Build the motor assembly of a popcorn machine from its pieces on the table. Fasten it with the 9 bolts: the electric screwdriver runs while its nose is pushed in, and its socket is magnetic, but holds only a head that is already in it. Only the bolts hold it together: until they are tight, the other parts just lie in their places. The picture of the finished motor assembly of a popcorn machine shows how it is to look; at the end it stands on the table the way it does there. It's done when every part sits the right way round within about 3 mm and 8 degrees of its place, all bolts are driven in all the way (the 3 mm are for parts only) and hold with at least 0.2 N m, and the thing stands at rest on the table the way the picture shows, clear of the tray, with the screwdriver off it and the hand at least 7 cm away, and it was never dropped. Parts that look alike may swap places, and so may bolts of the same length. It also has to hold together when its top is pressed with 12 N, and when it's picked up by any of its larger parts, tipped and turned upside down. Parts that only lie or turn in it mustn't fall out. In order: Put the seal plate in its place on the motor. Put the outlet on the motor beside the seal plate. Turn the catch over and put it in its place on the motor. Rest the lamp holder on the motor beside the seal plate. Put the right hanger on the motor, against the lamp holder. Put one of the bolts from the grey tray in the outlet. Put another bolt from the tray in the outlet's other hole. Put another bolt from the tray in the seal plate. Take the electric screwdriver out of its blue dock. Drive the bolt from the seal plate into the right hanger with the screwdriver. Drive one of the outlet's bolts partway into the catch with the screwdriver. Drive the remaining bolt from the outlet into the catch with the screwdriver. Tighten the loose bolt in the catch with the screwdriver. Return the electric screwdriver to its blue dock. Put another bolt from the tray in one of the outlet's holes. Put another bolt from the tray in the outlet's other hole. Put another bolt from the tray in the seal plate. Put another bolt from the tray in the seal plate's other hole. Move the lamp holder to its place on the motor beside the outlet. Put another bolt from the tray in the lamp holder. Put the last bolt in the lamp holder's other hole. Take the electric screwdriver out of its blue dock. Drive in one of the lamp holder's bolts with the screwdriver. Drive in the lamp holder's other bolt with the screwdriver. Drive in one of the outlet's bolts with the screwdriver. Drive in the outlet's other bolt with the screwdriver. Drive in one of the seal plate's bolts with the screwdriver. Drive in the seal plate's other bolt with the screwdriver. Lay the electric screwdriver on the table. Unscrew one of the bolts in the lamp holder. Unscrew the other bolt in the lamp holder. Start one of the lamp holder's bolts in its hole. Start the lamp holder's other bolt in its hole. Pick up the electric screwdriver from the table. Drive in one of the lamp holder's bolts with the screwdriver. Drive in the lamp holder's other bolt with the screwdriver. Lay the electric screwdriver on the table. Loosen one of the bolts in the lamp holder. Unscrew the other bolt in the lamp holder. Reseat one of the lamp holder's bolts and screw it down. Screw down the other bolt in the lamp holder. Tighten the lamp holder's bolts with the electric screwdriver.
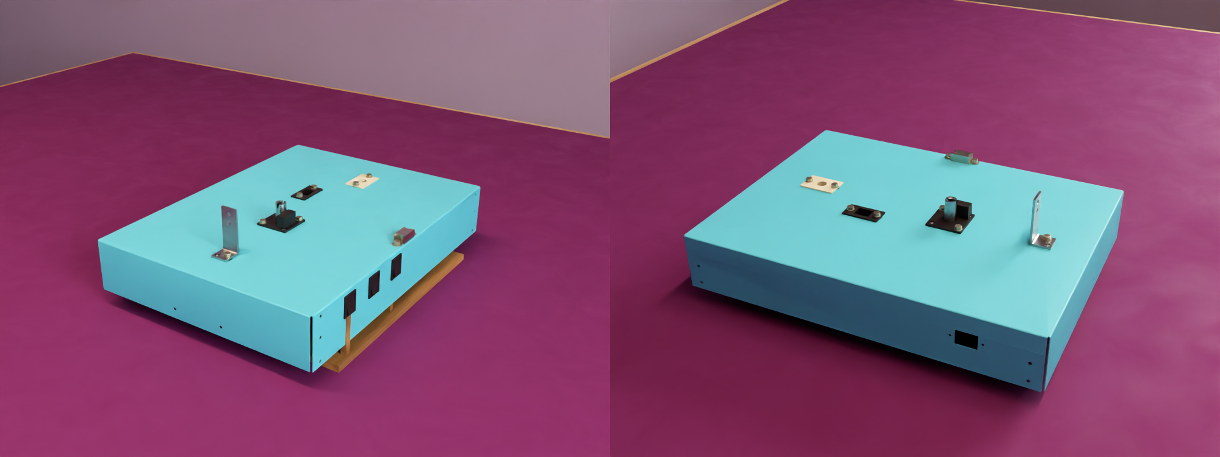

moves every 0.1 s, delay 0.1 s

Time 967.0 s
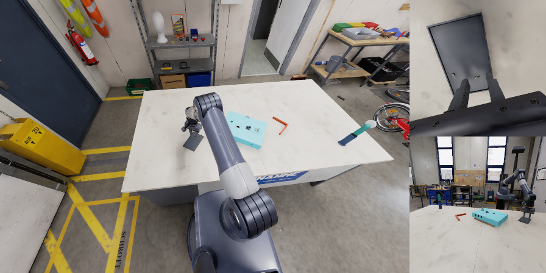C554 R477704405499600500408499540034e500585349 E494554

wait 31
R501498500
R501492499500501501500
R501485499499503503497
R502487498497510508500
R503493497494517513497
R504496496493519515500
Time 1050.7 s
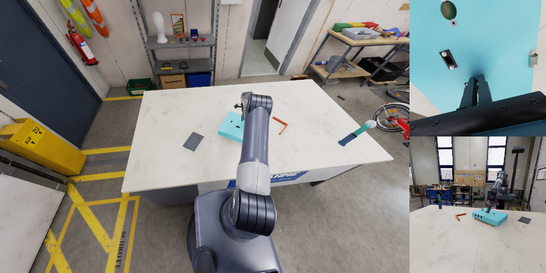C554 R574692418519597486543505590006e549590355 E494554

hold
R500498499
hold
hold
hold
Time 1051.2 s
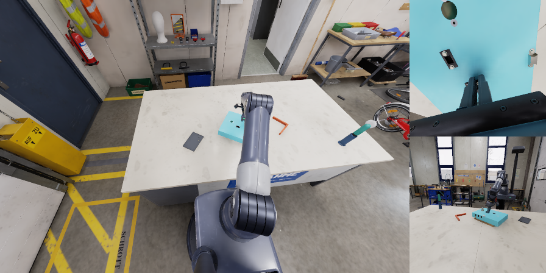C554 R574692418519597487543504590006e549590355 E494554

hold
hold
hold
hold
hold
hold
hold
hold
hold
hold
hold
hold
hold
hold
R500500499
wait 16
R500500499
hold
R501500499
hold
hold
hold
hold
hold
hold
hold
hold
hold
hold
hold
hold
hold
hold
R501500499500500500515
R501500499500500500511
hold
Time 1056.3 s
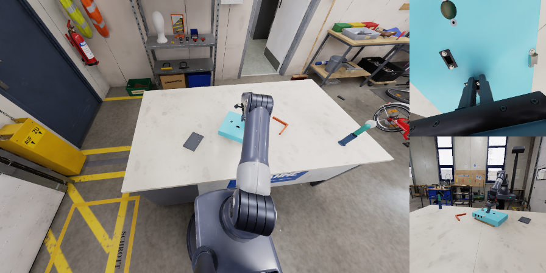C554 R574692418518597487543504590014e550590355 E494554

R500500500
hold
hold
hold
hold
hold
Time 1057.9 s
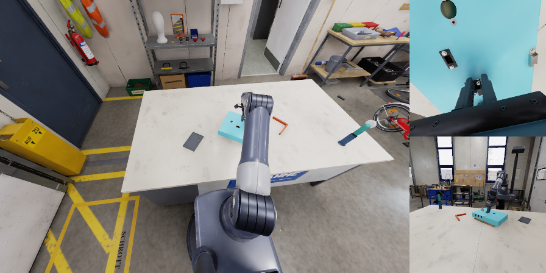C554 R574692418519597487543504590017e550590355 E494554

hold
hold
hold
hold
hold
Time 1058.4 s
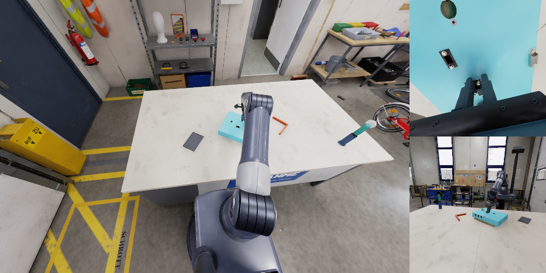C554 R574692418519597487543504590017e550590355 E494554

hold
hold
hold
hold
hold
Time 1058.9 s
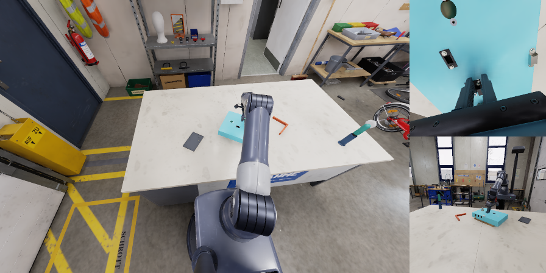C554 R574692418519597487543504590017e550590355 E494554

hold
hold
hold
hold
hold
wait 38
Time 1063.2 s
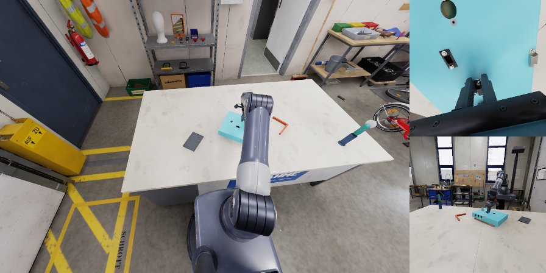C554 R574692418519597487543504590017e550590355 E494554

hold
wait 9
R499495500
R499486501
R500479501500495501506
R505479499499486503500
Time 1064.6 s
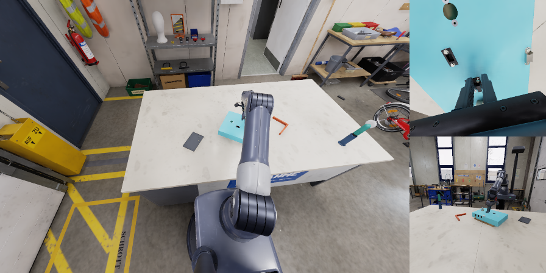C554 R574687419518597487540504592019e549587354 E494554

R509483497499478505512
R511488496499475506500
R511491497498475506505
R510492497498475506500
R510492497499475506500
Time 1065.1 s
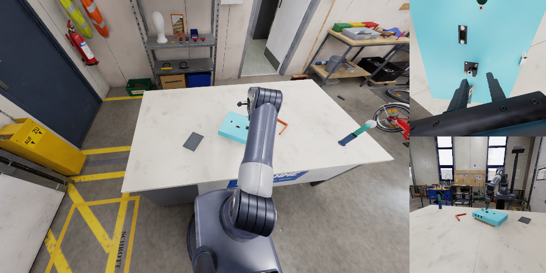C554 R580681418512599492495509599036e554580351 E494554

R510494497499475507500
R511496497498475507500
R510496496498474506500
R510496495498475506505
R510497494498475506500
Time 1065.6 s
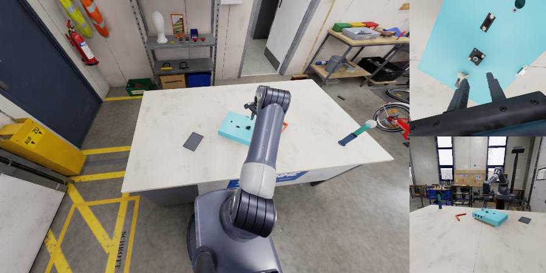C554 R585678416503600493448508585040e559580349 E494554

R510499495499475506500
R511499495499475506497
R511500495499475506500
R512504494499475506500
R509508494498480505500
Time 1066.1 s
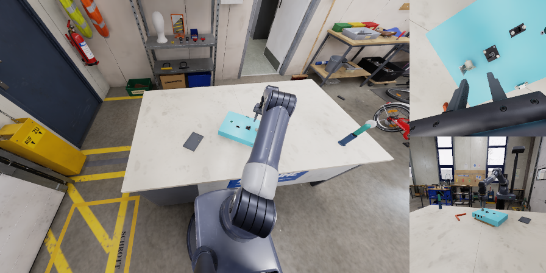C554 R591678414496600491417502555038e564582348 E494554

R505511495499489503500
R501510496500496501500
hold
R500500499
hold
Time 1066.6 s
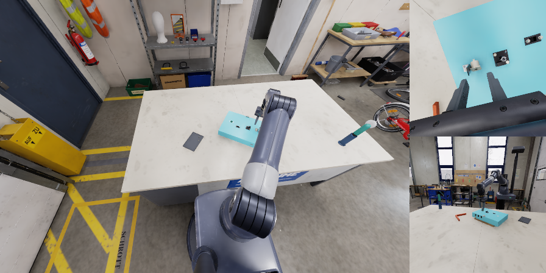C554 R593683412494599489409499542038e566587349 E494554

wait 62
R499500499
R499502499
R499503499
R499504498
R500504498
R500504499
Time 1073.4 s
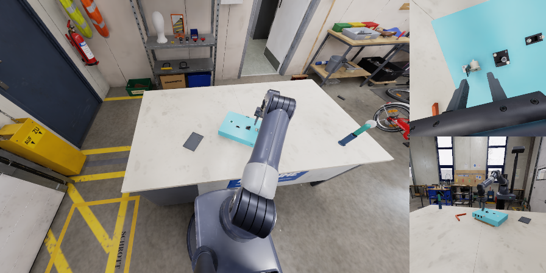C554 R592684412494599489409499542038e566587349 E494554

R500505499
R500505499
R500504499
R501504500
R500504500
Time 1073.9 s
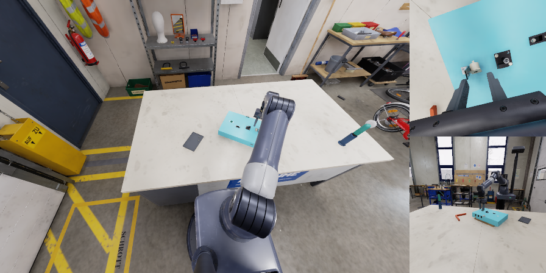C554 R593687412494599489409499542038e567590350 E494554

R500504499
R499504499
R500504498
R499504498
R499504499
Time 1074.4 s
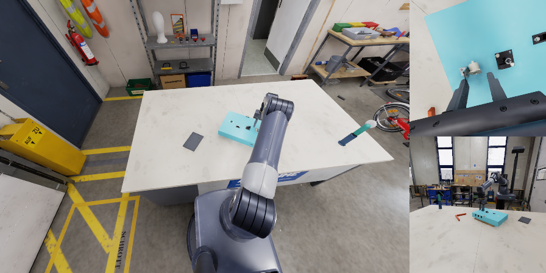C554 R593690412494599489409499542038e567591350 E494554

R499505500
R500504499
R500503499
hold
R500499499
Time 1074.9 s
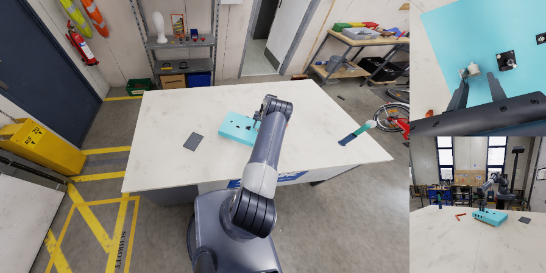C554 R593692412494599489409499542038e567593350 E494554

hold
hold
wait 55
R500500498500500500494
hold
R499499499500500500494
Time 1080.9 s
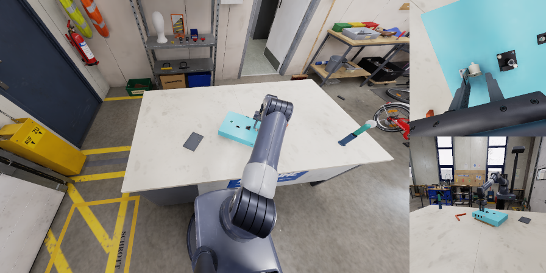C554 R593692412494599489409499542032e567592350 E494554

hold
R499499499500500500494
hold
R500499499500500500494
hold
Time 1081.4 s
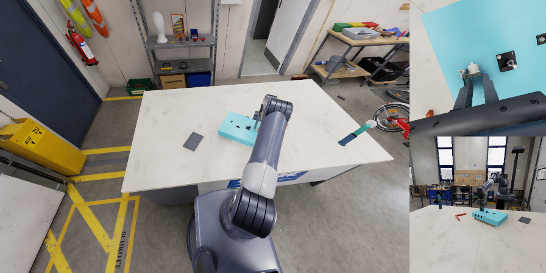C554 R592692412494599488409500542021e567592350 E494554

hold
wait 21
R497497501
R490491505
R485485507501497500500
R488482504501489500500
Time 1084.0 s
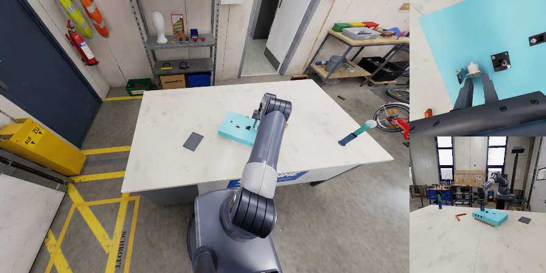C554 R589689414494599489409499541021e565590351 E494554

R492483502500481500500
R496486502500476500500
R498489501500474500500
R500491501500473500500
R499492502500473500500
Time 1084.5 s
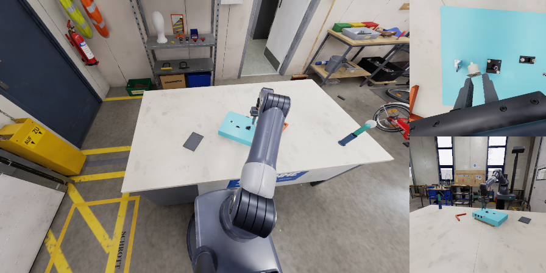C554 R587682415499599488400499497021e562586351 E494554

R499493502500473500500
R500493501500474500500
R500493500500473500500
R499494500500473500500
R500495501500473500500
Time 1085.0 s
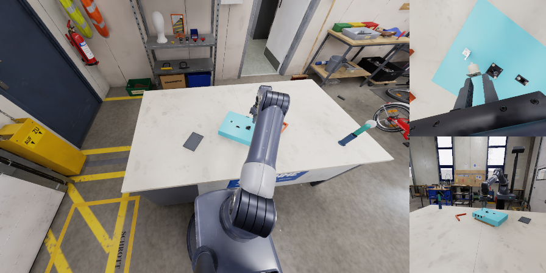C554 R587679416505599489412499452021e560583350 E494554

R500497502500474500500
R500499502501474500500
R499499502501473500500
R499500502500473500500
R499502502500473500500
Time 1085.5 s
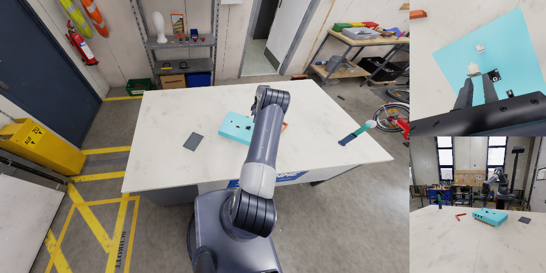C554 R586678418509599493451499413021e558580350 E494554

R500503502501473500500
R500504503501473500500
R500506503500473500500
R499510502500476500500
R499515501500482500500
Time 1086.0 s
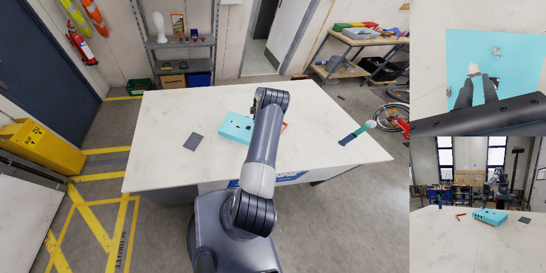C554 R586682420511599499500499400021e558581350 E494554

R499518500501488500500
R499519499
R499515498500499500500
R500507499
hold
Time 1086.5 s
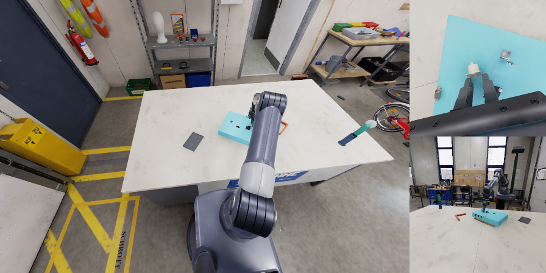C554 R586690420511599501511499401021e558585351 E494554

hold
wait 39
R500500499500499499500
R500501500499499498500
R499502500499499497500
R500501500499499497500
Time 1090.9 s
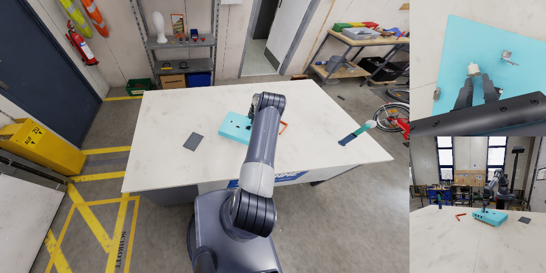C554 R586691420513599500511498401021e558586352 E494554

R500500499
R500500499
R500500499
R501500499
R501501499
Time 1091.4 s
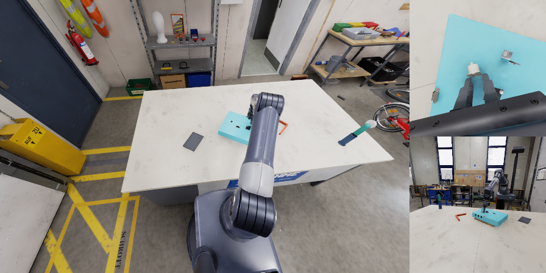C554 R586692420515599499512497401021e557587352 E494554

hold
R500499499
hold
hold
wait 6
R500499499500500500515
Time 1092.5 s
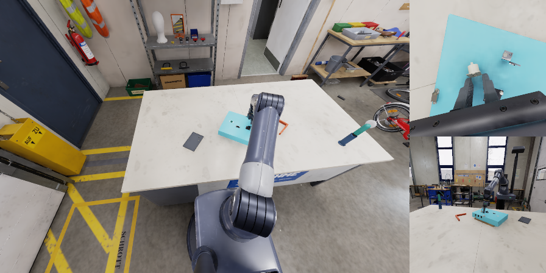C554 R586692420515599499512497401021e557587352 E494554

R499499499500500500508
hold
hold
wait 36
R500493499
R499484499501500499504
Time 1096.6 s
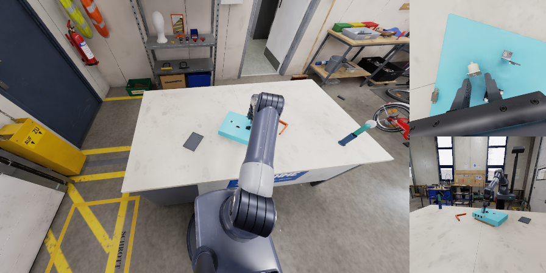C554 R586692420515599499512497401029e557586352 E494554

R497481499502500493500
R496485498502500484508
R495490499502500479500
R495493499503500476500
R496496499503500475500
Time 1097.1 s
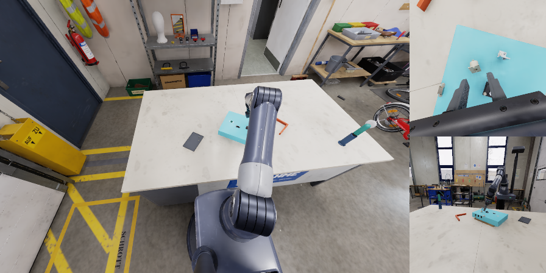C554 R585685420535594502512498401037e550579351 E494554

R496496500504500475500
R496497499504500476500
R495497498503500475500
R495497498503501475500
R496498498504500476500
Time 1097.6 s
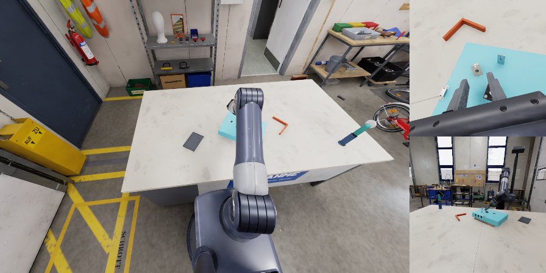C554 R583683419573568507511499401037e536583355 E494554

R501500499503500482500
R508503500501500491500
R509503500
hold
R501500499
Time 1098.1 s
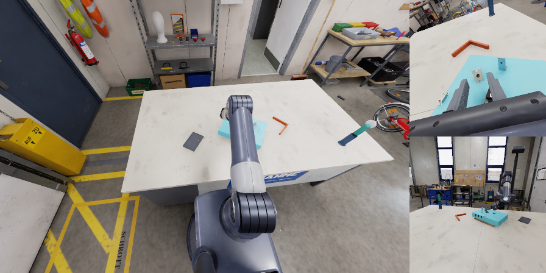C554 R584683419588546509510500401037e532593357 E494554

hold
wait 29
R502500500
R503502500
R504503500
R504503500
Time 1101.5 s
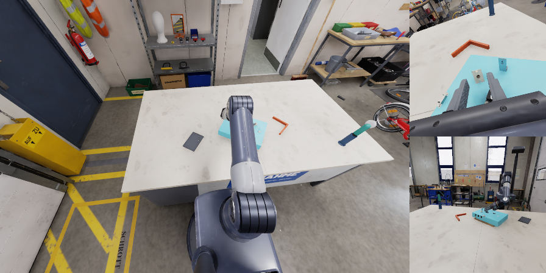C554 R585684420588546509510499401037e533594358 E494554

R504503500
R505502500
R505502500
R504502500
R504502500
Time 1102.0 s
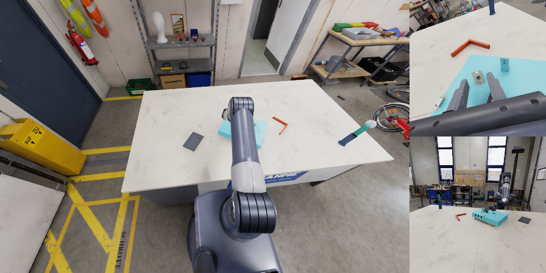C554 R587686420588546509510499401037e534596358 E494554

R504502500
R504503499
R503502498
R503502499
R503501500
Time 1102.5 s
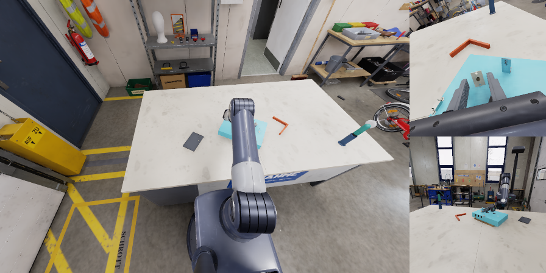C554 R589688420588546509510499401037e535597358 E494554

R503501500
R503501499
hold
R501500499
hold
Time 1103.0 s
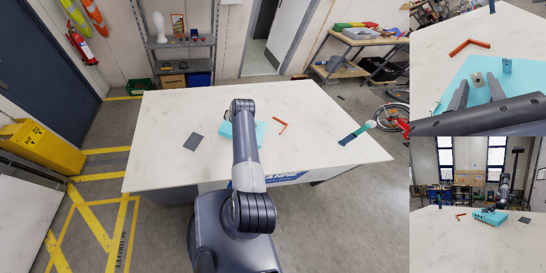C554 R590689420588546509510499401037e536598358 E494554

hold
hold
hold
hold
hold
hold
hold
hold
hold
hold
hold
hold
hold
hold
hold
hold
hold
hold
hold
hold
hold
hold
hold
hold
hold
hold
hold
hold
hold
R501499500501500501500
R502498500
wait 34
R500499499500500500494
